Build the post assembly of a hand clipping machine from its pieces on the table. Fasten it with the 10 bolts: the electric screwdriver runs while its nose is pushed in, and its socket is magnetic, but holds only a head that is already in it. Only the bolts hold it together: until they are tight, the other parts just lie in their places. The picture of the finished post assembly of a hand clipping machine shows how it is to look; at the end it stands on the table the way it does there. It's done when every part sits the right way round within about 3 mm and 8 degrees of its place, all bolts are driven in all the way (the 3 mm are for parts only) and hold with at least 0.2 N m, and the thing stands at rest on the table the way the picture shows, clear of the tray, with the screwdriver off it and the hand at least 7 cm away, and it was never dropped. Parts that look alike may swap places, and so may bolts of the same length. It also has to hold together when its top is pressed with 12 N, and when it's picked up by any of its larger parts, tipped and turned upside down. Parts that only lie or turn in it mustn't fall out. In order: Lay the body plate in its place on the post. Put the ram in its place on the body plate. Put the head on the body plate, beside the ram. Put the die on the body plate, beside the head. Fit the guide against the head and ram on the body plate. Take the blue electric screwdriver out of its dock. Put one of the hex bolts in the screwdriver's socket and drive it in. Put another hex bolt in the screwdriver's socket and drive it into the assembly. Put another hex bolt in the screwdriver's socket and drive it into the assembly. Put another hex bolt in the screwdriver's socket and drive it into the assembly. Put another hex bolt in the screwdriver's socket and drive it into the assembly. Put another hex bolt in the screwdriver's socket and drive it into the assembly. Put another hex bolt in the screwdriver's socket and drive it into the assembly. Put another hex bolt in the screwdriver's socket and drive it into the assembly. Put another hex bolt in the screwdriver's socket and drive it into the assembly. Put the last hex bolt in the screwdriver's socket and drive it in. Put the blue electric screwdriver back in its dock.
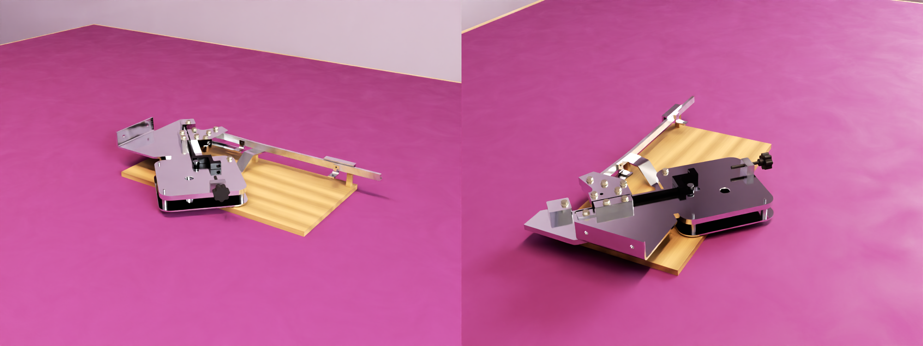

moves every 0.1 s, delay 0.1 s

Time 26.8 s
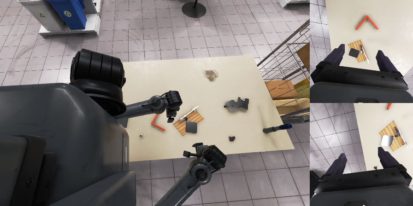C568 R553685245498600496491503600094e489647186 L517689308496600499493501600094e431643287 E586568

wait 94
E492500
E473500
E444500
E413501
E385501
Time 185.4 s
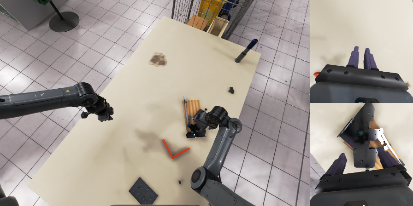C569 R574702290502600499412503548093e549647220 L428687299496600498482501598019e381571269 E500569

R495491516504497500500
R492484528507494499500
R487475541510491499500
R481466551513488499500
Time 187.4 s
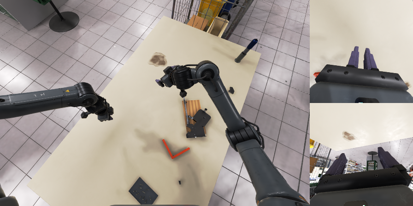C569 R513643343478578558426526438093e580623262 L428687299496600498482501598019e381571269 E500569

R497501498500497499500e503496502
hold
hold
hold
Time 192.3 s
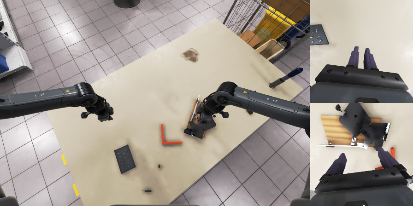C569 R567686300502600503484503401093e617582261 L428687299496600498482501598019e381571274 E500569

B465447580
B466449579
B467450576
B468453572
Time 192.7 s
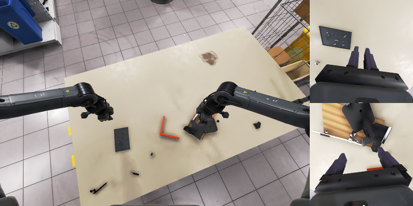C569 R567686300502600503485503401093e617582261 L428687299496600498482501598019e381571274 E500569

B470456568
B472459563
B475463556
B478468549
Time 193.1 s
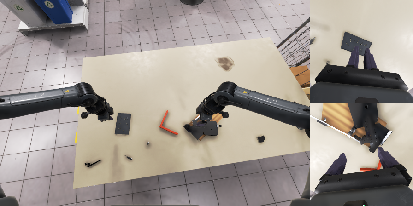C569 R567686300502600503485503401093e618582262 L428687299496600498482501598019e381571273 E500569

B481474541
B484480533
B489485524
B493490515
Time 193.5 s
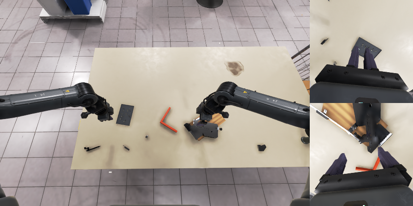C569 R567686300502600503485503401093e618582263 L428687299496600498482501598019e381571270 E500569

hold
hold
hold
hold
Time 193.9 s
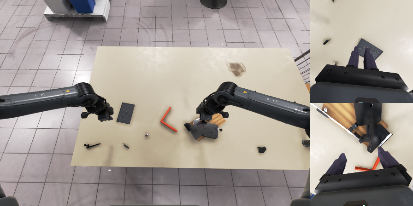C569 R567686300502600503485503401093e618582263 L428687299496600498482501598019e381571269 E500569

hold
hold
hold
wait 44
B498499502
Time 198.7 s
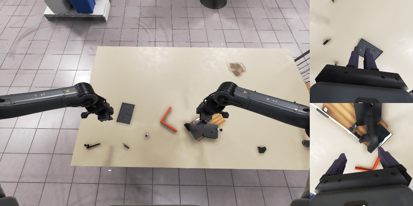C569 R567686300502600503485503401093e618582263 L428687299496600498482501598019e381571269 E500569

B488493510
B475485521
B465478529
B462477530
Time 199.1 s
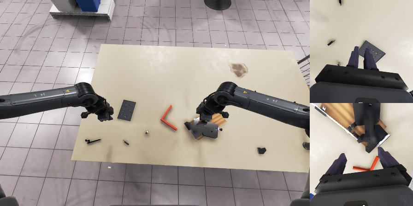C569 R567686300502600503485503401093e618582263 L428687300496600498482501598019e381571272 E500569

B469481525
B482488515
hold
hold
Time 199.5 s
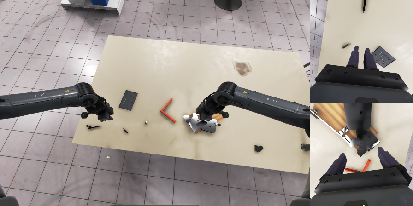C569 R567686300502600503485503401093e618582263 L428687299496600498482501598019e381571269 E500569

hold
hold
hold
hold
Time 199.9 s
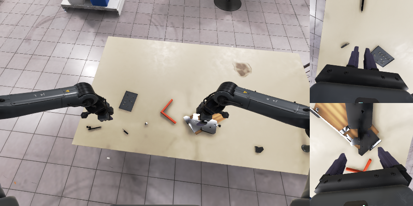C569 R567686300502600503485503401093e618582263 L428687299496600498482501598019e381571269 E500569

hold
hold
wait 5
L498501500500498500506
L492503499501493500500e491508492
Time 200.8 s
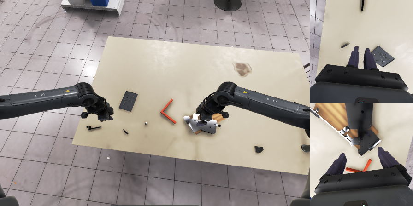C569 R567686300502600503485503401093e618582263 L428687299496600498482501598019e381571269 E500569

Re500500500 L484507498502486499524
L473512495502476499500e479512477
L464515497504468498533
L459519494504464498500
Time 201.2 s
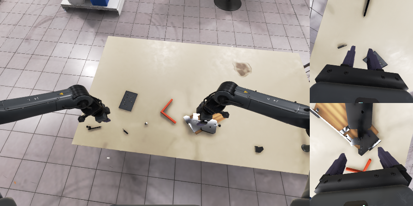C569 R567686300502600503485504401093e618582263 L421690298497600500461499592043e375575263 E500569

L458518495504462497524
L458518498504462496500
L459520498504464496518e486506476
L465524496503469496500
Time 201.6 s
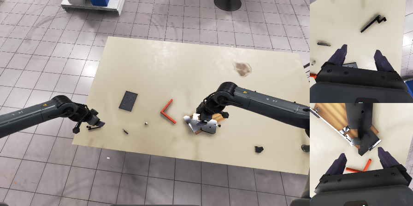C569 R567686300502600503485503401093e618582263 L403698295500600505417498556081e365580249 E500569

L474526496503476496500
L487523497502487498500
L496516498
L500508500
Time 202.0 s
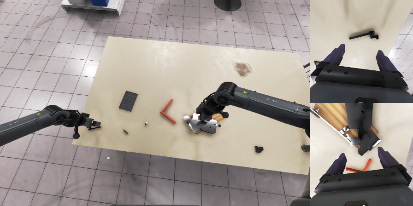C569 R567686300502600503485503401093e618582263 L392709293503600509403500523094e363584244 E500569

L500502500
L500500499
hold
hold
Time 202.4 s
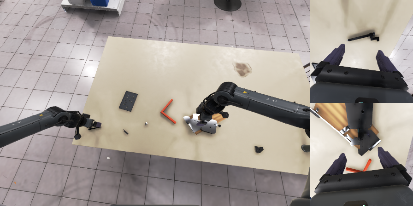C569 R567686300502600503485503401093e618583263 L392711293503600509403500523094e364585244 E500569

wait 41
L500500500500502500497
L499500499499506501500
L497500498499511502487
L496500497498520503500
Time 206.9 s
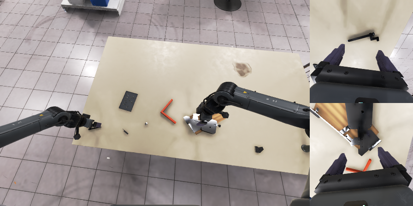C569 R567686300502600503485503401093e618582263 L392711292502600508404500528094e364585245 E500569

L495501495497527503477e502495507
L494501494497530503500
L493502494497532504489e501500502
L493502493497532503500
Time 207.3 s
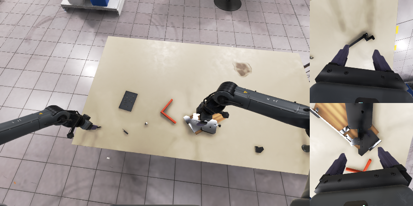C569 R567685300502600503485503401093e618582263 L389710291500600504421498561071e365583247 E500569

L494502493496531503491
L494502494496531502500e502502501
L496501495497528501497
L496502494498520501500
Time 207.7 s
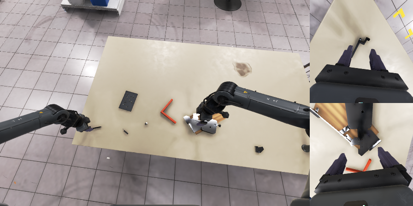C569 R567686300502600503485503401093e618582263 L386712290497600500458499591051e365584247 E500569

L498501497499512501500
L499500499499506501500
hold
hold
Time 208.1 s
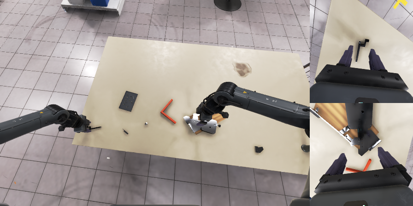C569 R567686300502600503485503401093e618583263 L385712288496600498479501598048e366584248 E500569

hold
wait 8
L500504500500500500496
L500510500
L500514500
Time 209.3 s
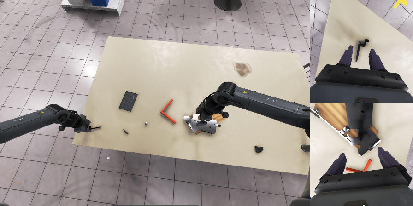C569 R567686300502600503485503401093e618583263 L385713288496600498479501598048e366585248 E500569

L500515500
L500514500500500500496
L500510500
L500505500501500500496
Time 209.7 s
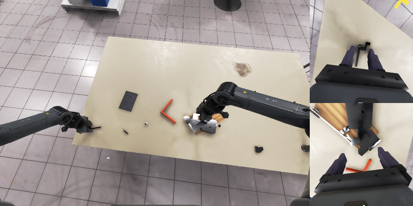C569 R567686300502600503485503401093e618583263 L385719288496600498479502598041e369589250 E500569

hold
L499500500500500500497
hold
L500500500500500500496
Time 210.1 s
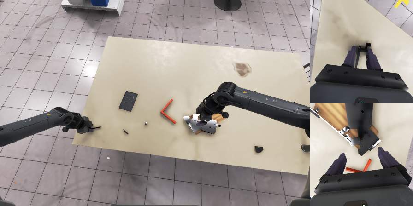C569 R567686300502600503485503401093e618583263 L385721288496600498479501598034e369590250 E500569

hold
L500500500500499500496
hold
L500500500500500500496
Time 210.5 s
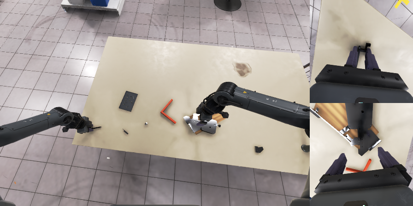C569 R567686300502600503485503401093e618583263 L385721288496600498478501598026e369590250 E500569

hold
L500500500500500500496
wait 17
R499500500500500501500 L500497500
R496499500500500503500 L501490500
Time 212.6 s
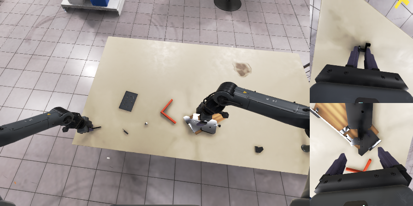C569 R567686300502600503485503401093e618583263 L385721288496600498478501598022e369590250 E500569

R491498499500501507493 L501479500
R485497498500501512500 L500466500
R480496497500501517484 L505459500500500497500e485475487
R477494497500502520500 L514459500499500493500
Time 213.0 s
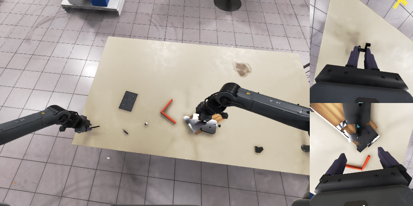C569 R563685300491600503483502401093e621583260 L385711288496600498478501598022e365584247 E500569

R475492498500502522482 L528467501499500488500
R475493498499501522500 L543480504499499483500
R474493498499501523491 L553489505500499479500
R474492499500502523500 L556492505500499478500
